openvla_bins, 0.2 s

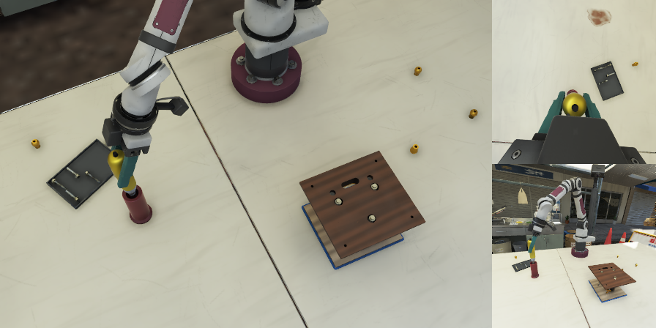R -227 13 927, -33 60 73, -43 -79 45, 35. Camera 1005, 0 -49 -87

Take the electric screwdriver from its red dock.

127 127 128 128 128 128 1
